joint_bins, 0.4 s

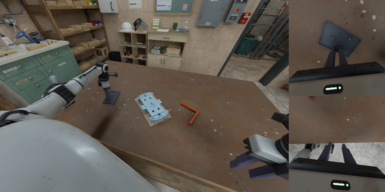R joints 105 51 -108 120 -85 80 62, 386 -205 143, 0 0 -100, 9 -100 0, 44. L joints 44 55 -29 53 52 -92 -46, 458 613 18, -7 10 -99, -50 -87 -6, 14. Torso joints 343. Base. Head 33 43. Camera 139 44 557, 61 40 -68, 54 -84 0

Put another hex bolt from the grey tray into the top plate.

128 128 128 128 128 128 128 88 128 128 128 128 128 128 129 0 128 128 128 128 128 128
